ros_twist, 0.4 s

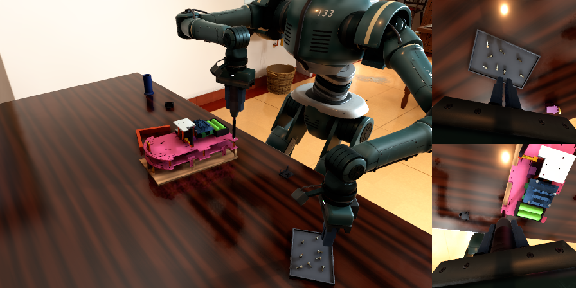R 381 -39 195, 0 1 -100, 34 -94 -1, 32. L 485 409 50, 0 0 -100, -70 -72 0, 7. Base. Camera 1031 685 634, -53 -67 -51, -78 62 0

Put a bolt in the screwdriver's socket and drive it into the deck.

right_twist: {linear: {x: 0.000, y: 0.000, z: -0.008}, angular: {x: 0.00, y: 0.00, z: 0.00}}
right_gripper: {position: 0.000}
left_twist: {linear: {x: 0.000, y: 0.000, z: 0.000}, angular: {x: 0.00, y: 0.00, z: 0.00}}
left_gripper: {position: 0.009}
cmd_vel: {linear: {x: 0.000, y: 0.000}, angular: {z: 0.000}}
